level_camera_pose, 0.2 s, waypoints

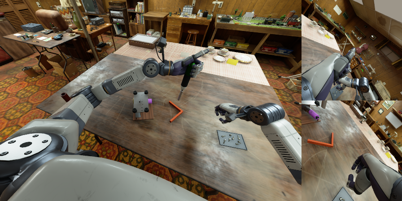R 384 514 311, 0 100 0, -14 0 99, 7, tips 17 31 106, 18 63 107, 6 43 75, -10 40 66, -21 39 59. L 220 237 353, 80 5 -60, -60 -1 -80, 0, tips 65 -95 79, 22 -37 67, 5 -35 69, -11 -35 69, -29 -44 74. Base. Head 22 49. Camera 649, 0 76 65, 100 0 0
R596628328500600500486500599007t500500500i500500500m500500500r500500500l500500500 L555559338580505440440499420000t500500500i500500500m500500500r500500500l500500500 B500500500 E500500

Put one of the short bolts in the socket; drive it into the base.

R606631323500600500488500599006t500501499 L555559338579505439439500421000t499499500i500497495m500496494r500498495l500500499 E499500
